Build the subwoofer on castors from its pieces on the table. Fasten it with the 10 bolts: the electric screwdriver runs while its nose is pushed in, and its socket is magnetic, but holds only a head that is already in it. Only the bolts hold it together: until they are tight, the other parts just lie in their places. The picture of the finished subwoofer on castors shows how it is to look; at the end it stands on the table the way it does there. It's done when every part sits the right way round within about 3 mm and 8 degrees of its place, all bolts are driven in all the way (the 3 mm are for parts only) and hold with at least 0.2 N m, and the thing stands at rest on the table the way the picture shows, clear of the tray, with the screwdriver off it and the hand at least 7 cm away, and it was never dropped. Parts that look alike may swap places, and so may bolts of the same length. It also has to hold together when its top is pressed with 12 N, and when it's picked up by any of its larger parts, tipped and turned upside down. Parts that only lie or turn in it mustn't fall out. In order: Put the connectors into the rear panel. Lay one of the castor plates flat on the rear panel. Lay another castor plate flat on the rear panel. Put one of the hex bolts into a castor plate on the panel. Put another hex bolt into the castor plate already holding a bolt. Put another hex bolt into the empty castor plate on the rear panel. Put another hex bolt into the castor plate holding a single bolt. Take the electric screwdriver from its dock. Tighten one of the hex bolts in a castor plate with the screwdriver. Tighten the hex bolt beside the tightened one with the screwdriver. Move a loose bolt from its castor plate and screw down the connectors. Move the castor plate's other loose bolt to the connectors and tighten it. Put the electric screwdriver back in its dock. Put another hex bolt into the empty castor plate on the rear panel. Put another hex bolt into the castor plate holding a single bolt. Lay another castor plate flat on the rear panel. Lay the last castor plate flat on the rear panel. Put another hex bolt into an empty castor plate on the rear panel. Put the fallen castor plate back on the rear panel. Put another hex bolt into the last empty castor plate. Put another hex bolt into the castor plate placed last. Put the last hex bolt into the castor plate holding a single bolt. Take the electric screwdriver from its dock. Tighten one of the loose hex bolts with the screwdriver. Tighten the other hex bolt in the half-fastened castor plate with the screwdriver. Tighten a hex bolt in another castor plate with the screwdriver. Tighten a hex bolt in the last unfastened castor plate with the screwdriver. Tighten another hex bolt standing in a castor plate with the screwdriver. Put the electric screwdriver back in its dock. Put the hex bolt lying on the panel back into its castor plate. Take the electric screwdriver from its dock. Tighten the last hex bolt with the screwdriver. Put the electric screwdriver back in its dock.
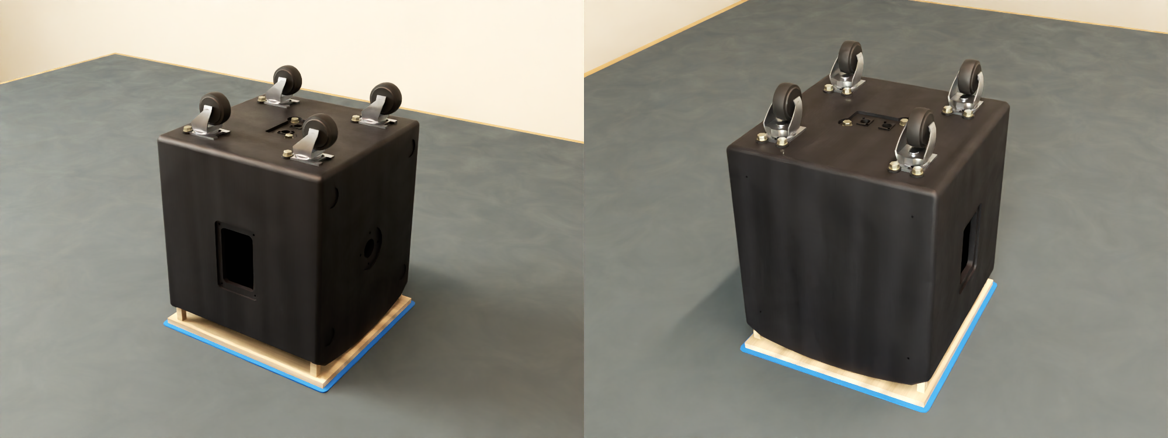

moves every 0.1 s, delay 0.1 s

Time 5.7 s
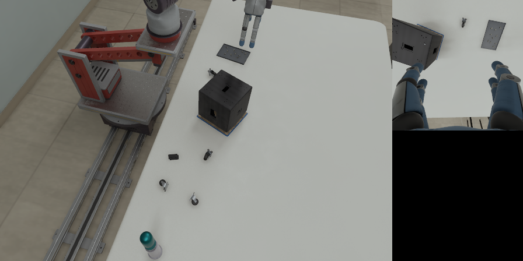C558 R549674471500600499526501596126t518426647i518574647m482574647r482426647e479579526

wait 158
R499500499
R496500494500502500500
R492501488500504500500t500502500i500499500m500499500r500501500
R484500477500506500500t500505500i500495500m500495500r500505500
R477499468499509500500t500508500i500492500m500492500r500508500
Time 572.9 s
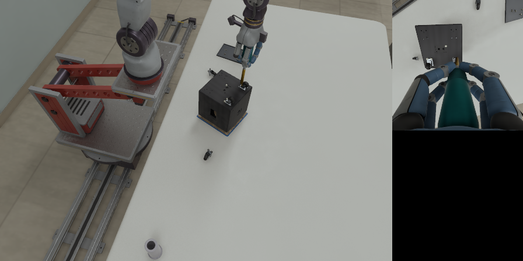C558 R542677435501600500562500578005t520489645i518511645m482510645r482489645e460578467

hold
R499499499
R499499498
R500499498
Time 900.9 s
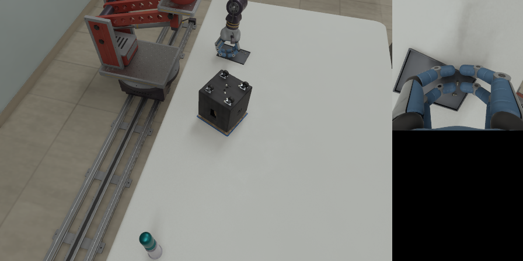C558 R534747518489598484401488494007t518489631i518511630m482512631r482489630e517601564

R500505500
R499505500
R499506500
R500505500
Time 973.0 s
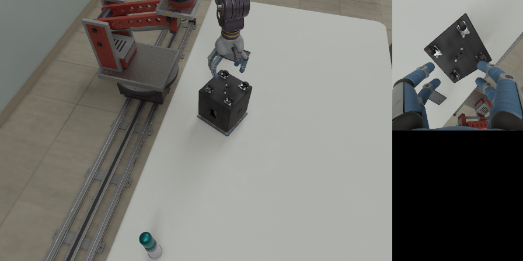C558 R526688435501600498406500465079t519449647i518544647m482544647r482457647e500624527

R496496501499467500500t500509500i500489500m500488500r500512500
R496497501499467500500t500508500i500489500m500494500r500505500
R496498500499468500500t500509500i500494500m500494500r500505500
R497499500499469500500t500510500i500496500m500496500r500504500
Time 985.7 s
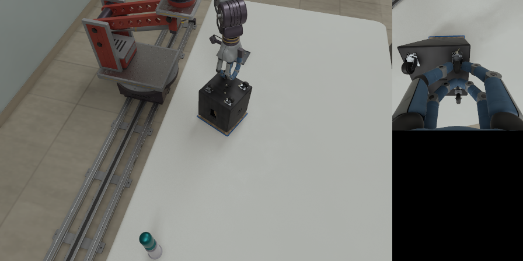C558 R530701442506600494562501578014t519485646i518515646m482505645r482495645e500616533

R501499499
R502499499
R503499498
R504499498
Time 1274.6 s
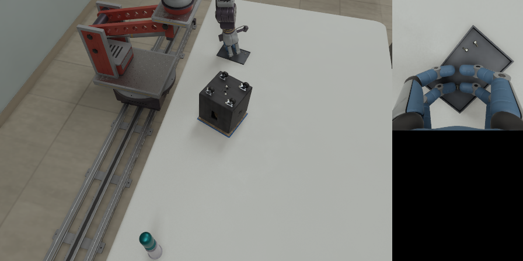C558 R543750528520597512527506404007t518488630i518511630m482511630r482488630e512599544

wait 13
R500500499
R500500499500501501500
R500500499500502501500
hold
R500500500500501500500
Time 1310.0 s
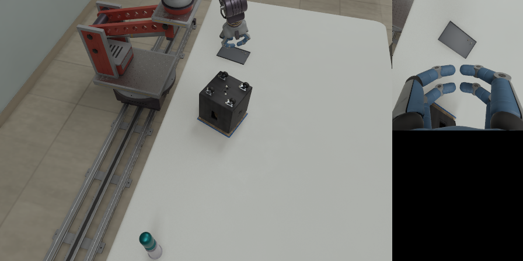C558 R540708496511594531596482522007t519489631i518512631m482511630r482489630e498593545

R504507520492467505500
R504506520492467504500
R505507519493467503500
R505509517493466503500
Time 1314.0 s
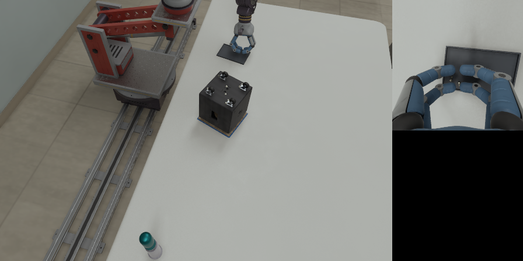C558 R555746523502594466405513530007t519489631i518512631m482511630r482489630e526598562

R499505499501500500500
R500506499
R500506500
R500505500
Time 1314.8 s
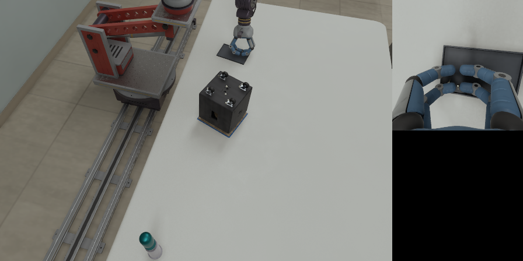C558 R554749522502594467405512530007t519489631i518512631m482511630r482489630e528600560

Rt500499500
hold
Rm500501501
hold
hold
Rm500501502
hold
Rm500502502
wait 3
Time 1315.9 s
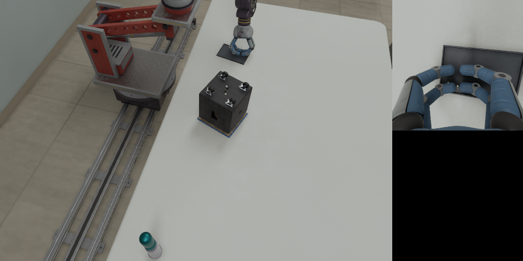C558 R554749522502594467405512530008t519488631i518512631m482511630r482489630e528600559

hold
hold
hold
Rm500503502
hold
R500501501500499500500
R500501501501499499500
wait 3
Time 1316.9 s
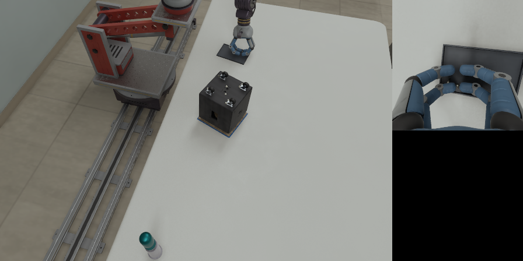C558 R554749523503595468405513529008t519488631i518512631m482511630r482489630e528600559

Rm500504502
hold
hold
hold
hold
hold
Rm500504503
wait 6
Rt500501500i500499500m500502502
Rt500505500i500495500m500496501r500504501
hold
Rt500505500i500495500m500495500r500505500
Rt500502500i500498500m500499500r500501500
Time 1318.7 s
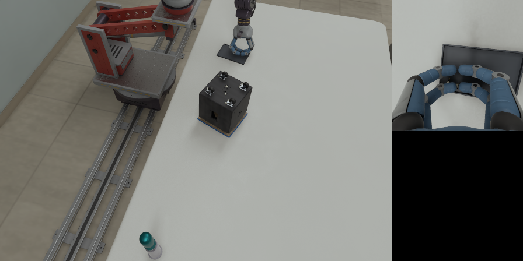C558 R554749523503595468405513529000t519492631i518509631m482509631r482491631e528600559

Rt500501499i500497499m500498499r500503499
Rm500498499r500503498
hold
Rt500501499r500502499
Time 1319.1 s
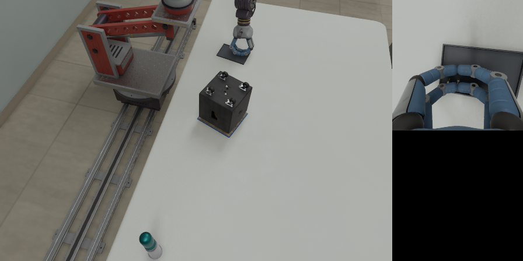C558 R554749523503595468405513529000t519493631i518507631m482507630r482493631e528600559

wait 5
Rt500500499i500500499m500501500r500500499
Rt500497500i500503500m500503501r500497500
Rt500496500i500505500m500505501r500495500
hold
Rt500498500m500505501
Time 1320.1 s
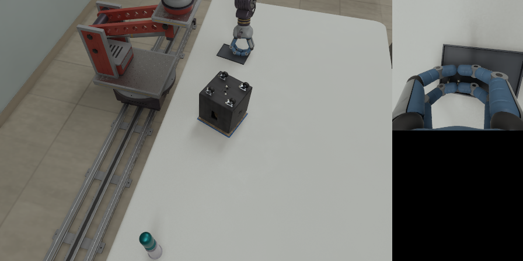C558 R554749523503595468405513529002t519491630i518509631m482508630r482491630e528600559

R500500500r500499500
Rm500504501
hold
hold
Rm500502502
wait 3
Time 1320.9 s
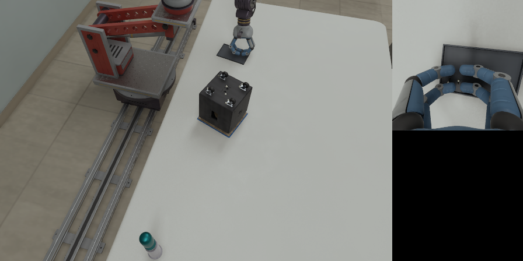C558 R554749523503595468405513529007t519489630i518511631m482512630r482488631e528600559

R500498500
R499494500
R499491500m500500501
R500491500m500499499
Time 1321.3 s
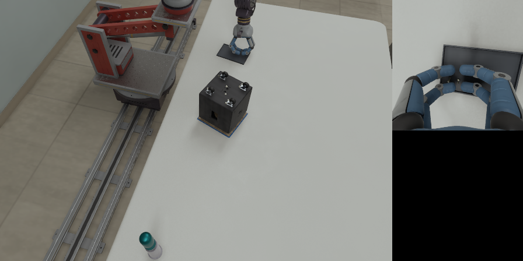C558 R554748523503595468405513529007t519489630i518511631m482513632r482488631e527599560

R501493500m500498499
hold
hold
hold
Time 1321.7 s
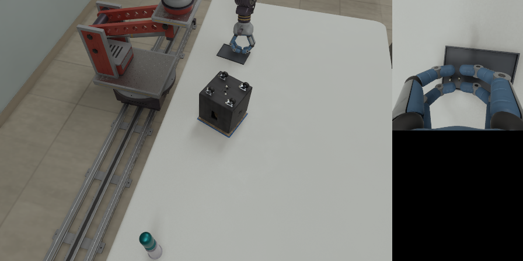C558 R554745523503595468405513529007t519489630i518511631m482512631r482488631e525597561

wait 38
R500498500
R500495500
R500492501
R500490501
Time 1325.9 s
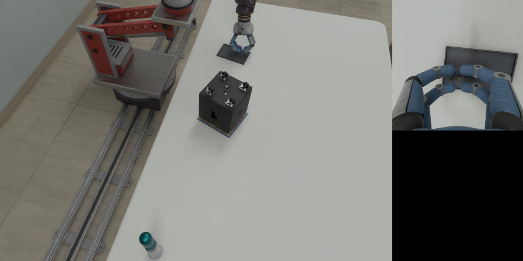C558 R554744523503595468405513529007t519489630i518511631m482512631r482488631e524597562

R500490500
R500492500
R500495500
hold
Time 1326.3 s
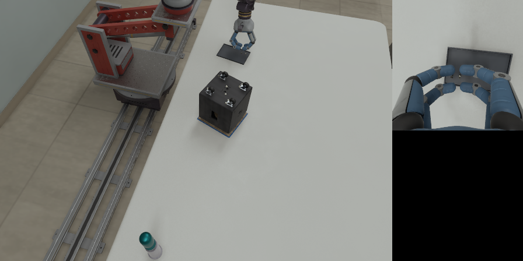C558 R554740523503595468405513529007t519489630i518511631m482512631r482488631e521594564

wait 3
B500501500
B500507500
B500518500
B500530500
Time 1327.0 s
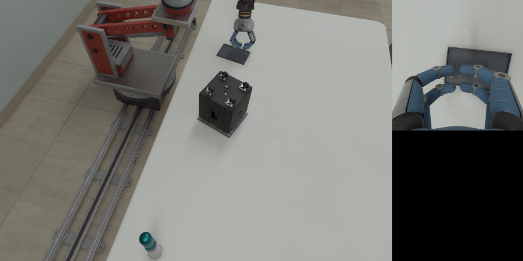C558 R554740524503595468405513529007t519489630i518511631m482512631r482488631e521594565

B499541500
B499551500
B500559500
B499565500
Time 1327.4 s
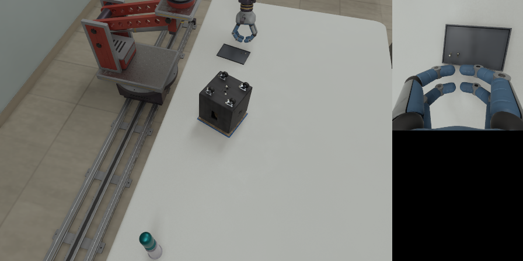C558 R558740539503595468405513529007t519489630i518511631m482512631r482488631e525594580

B499567500
B499568500
B499567500
B499563500
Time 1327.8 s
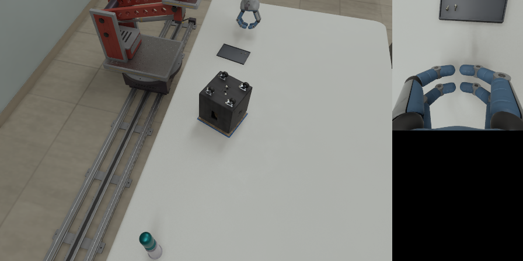C558 R565740566503595468405513529007t519489630i518511631m482512631r482488631e532594607

B499557500
B499549499
B500540499
B500529500
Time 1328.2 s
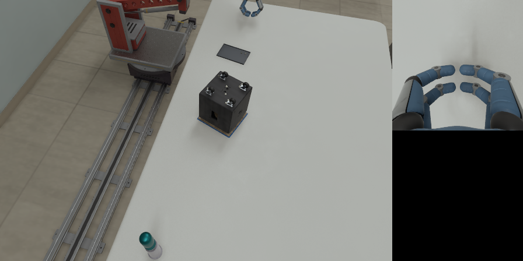C558 R571740590503595468405513529007t519489630i518511631m482512631r482488631e538594631

B500517500
hold
hold
hold
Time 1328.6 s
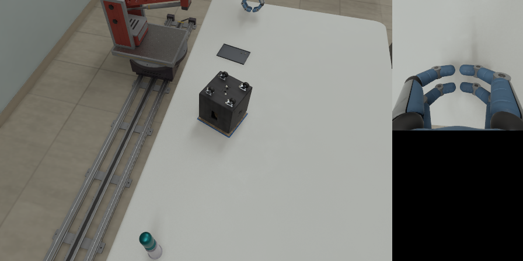C558 R573740598503595468405513529007t519489630i518511631m482512631r482488631e540594639

hold
hold
hold
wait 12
R500500499500502500500
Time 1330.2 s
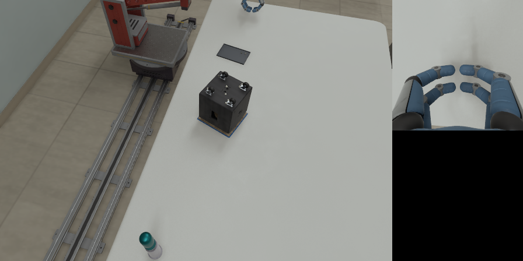C558 R573740597503595468405513529007t519489630i518511631m482512631r482488631e540594638

R499499496500505499500
R499498491500510498500t500497500i500503500m500503500r500497500
R498497485501517497500t500493500i500507500m500507500r500493500
R497497478501523497500t500490501i500510500m500510500r500490500
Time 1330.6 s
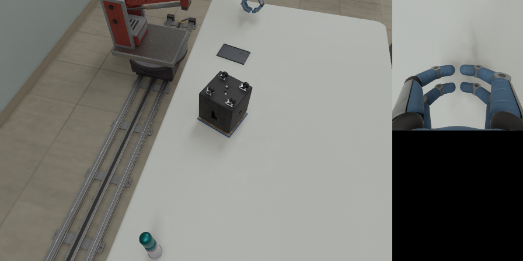C558 R573740595501595468409515539010t519487630i518513631m482513631r482487630e540594638

R496496472501528496500t500489500i500511500m500511500r500489500
R494496468501532495500t500489500i500512500m500512500r500488500
R493495466501533494500t500489501i500512500m500512500r500488500
R493496466501533495500t500489505i500512505m500512505r500488505
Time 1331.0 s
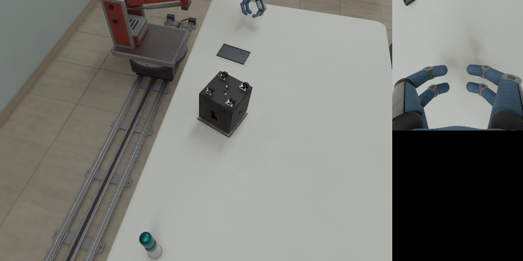C558 R571738583495596471434519573036t518474631i518525631m482525631r482475631e539595632

R493497468501531495500t500489509i500511509m500511509r500489509
R493498468501530495500t500489512i500508511m500510512r500492511
R492498467501531495500t500489511i500508510m500511511r500493510
R491498466501533495500t500489506i500511507m500511507r500489507
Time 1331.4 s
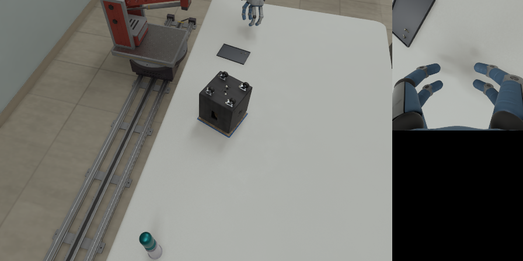C558 R568737569490597476475520595063t519459642i518539641m482540641r482461640e537598625

R489498466501533495500t500489503i500513505m500511504r500487505
R488499466501532495500t500489501i500513502m500511501r500486502
R487499468501531495500t500489500i500513501m500511500r500487501
R487499469501530495500t500489500i500512500m500512500r500488500
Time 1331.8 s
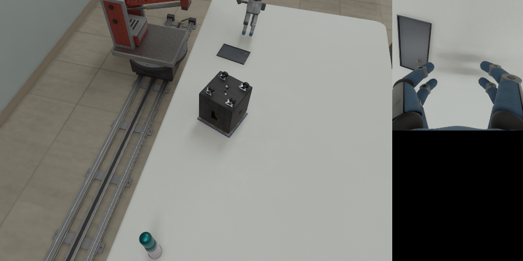C558 R563736555488598484522519596092t519446647i518553647m482554647r482446647e534602616

R486499468501531495500t500490500i500512500m500512500r500488500
R485499467501532495500t500490500i500511500m500512500r500489500
R484498469501531496500t500489500i500511500m500511500r500489500
R484498470501530496500t500491500
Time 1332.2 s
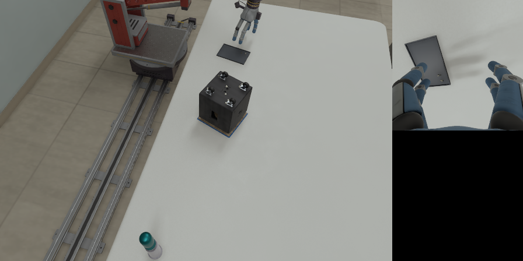C558 R557736542489599491564514576120t519432647i518569647m482569647r482431647e530607607

R484498469501531495500t500495500
R483499468501532495500t500499500
R482500469501533495500t500501500
R483500472501531495500
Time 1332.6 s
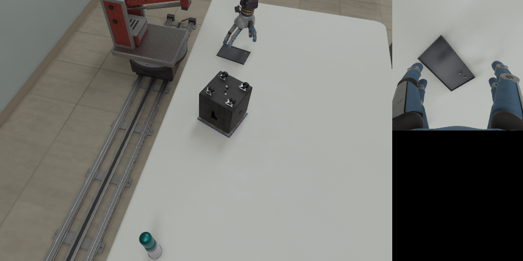C558 R551735529493600497591507540126t519425647i518574647m482574647r482426647e525612599

R485499476500526495500
R489499481500520497500
R492500486500515498500
R496501492500509499500
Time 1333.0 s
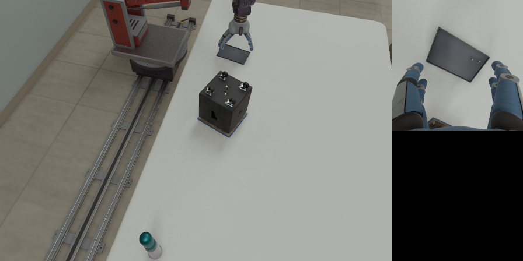C558 R545735520498600500600502505126t519426647i518574647m482574647r482426647e520617593

R497500497500504499500
hold
hold
R501500500
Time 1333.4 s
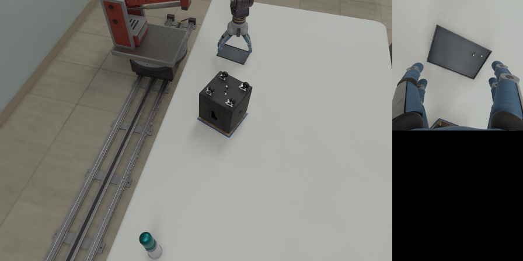C558 R544735519500600500600500499126t519426647i518574647m482574647r482426647e519618592

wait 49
R500497500
R500492499
R500484500
R500476501
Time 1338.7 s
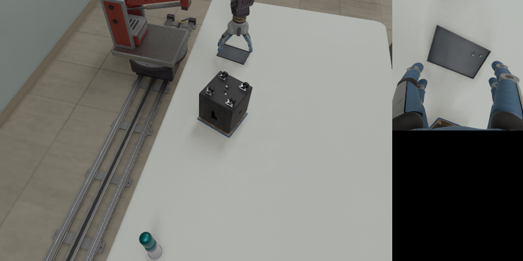C558 R544733518500600500600500500126t519426647i518574647m482574647r482426647e519617592

R500469503
R500466503
R500471502
R500481500
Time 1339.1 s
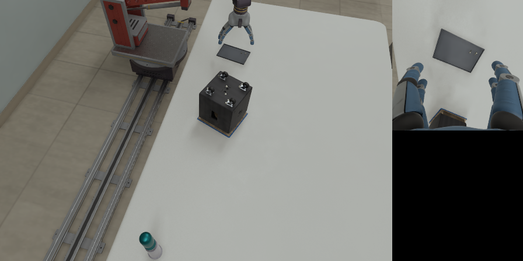C558 R544722519500600499600500500126t519426647i518574647m482574647r482426647e518611597

R500492499
hold
hold
R500500500
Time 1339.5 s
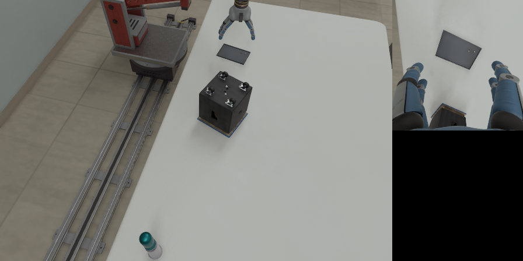C558 R544716519500600500600500500126t519426647i518574647m482574647r482426647e517610598

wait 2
B500494500
B500483500
B500468500
B501456500
B501446500
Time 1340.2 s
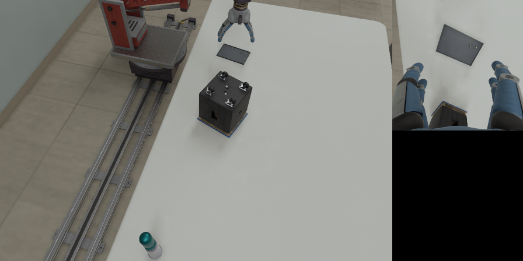C558 R543716513500600499600500500126t519426647i518574647m482574647r482426647e515610592

B501439501
B501435501
B501435501
B501438500
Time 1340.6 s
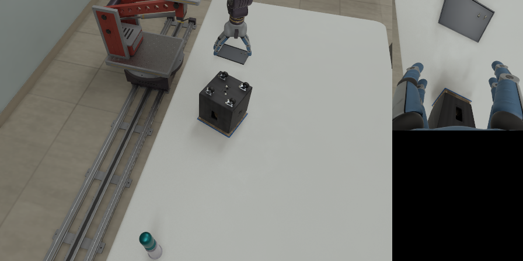C558 R537717490500600500600500500126t519426647i518574647m482574647r482426647e510610569

B501443500
B500451500
B500462500
B501474500
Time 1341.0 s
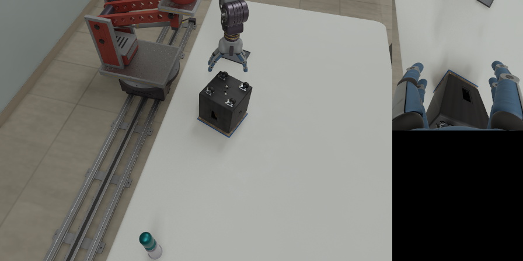C558 R531717466500600500600500500126t519426647i518574647m482574647r482426647e503610545

B500488500
hold
hold
hold
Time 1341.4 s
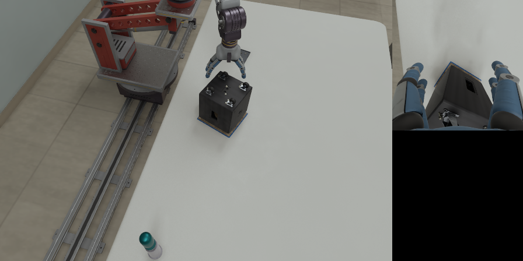C558 R529716460500600500600500500126t519426647i518574647m482574647r482426647e501610538

hold
hold
hold
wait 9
R501501503500497500500
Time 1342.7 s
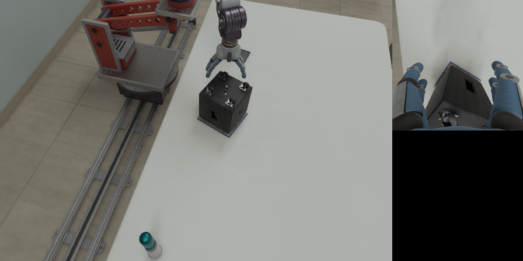C558 R529716460500600500600500500126t519426647i518574647m482574647r482426647e502610539

R502502507500494501500m500499500r500501500
R503504512499488503500t500504500i500496500m500496500r500504500
R503507518498481504500t500508500i500492500m500493500r500507500
R505510523498474505500t500510500i500490500m500490500r500510500
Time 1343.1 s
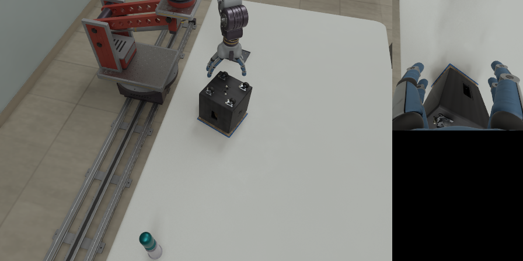C558 R530718463497600498599503513126t519428647i518571647m482571647r482429647e502608540

R506512528499471506500t500510499i500490499m500490499r500510499
R507511529499470506500t500508499i500490499m500490499r500510499
R506509529499471505500t500506500i500490500m500490500r500510500
R507509529499470505500t500506500i500490500m500489500r500511500
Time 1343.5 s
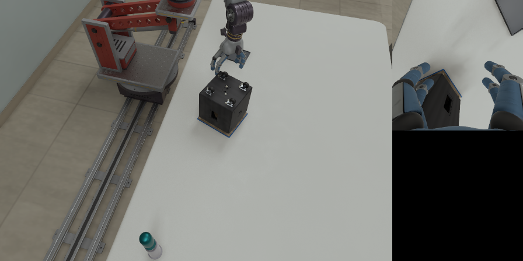C558 R532722474491599494585511551102t519441646i518558647m482558646r482442646e506604546

R507511529500469505500t500506500i500489500m500489500r500511500
R509511528500468506500t500507500i500489498m500488497r500512497
R510510528500468506500t500507500i500489494m500488493r500512493
R511509528501467505500t500508500i500489490m500489489r500512489
